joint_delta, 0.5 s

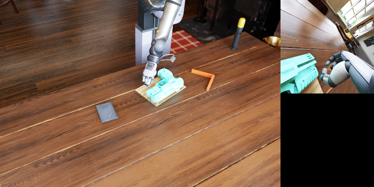R joints 131 -4 -34 111 -17 4 61, 467 -401 85, 1 -4 -100, 55 -84 4, 3, tips 15 28 91, 15 51 92, 5 37 62, -8 34 55. Torso joints 699. Base. Camera 1262 -931 884, -64 38 -67, 51 86 1

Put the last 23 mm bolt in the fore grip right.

R444440472431628315623500t500500500i500500500m499500500r500500500 B500500500
